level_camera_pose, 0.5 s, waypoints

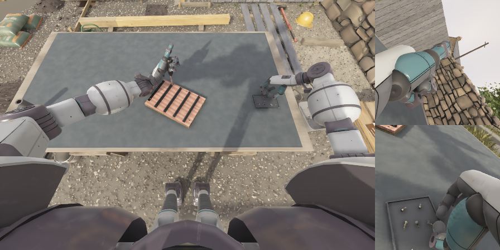R 490 704 488, -13 98 -12, -77 -2 63, 0, tips 24 44 133, 27 73 135, 9 55 93. L -24 519 546, 96 -23 -15, -13 8 -99, 0, tips 88 -116 98, 32 -50 87, 7 -44 75. Base. Head 0 68. Camera 725, 0 93 38, 100 0 0
R622676372487598488423498563000t500500500i500500500m500500500 L494630387596477485487508401000t500500500i500500500m500500500 B500500500 E500500

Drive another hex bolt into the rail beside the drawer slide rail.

L494631387596476486487507401000t495497500i500499497m500498496
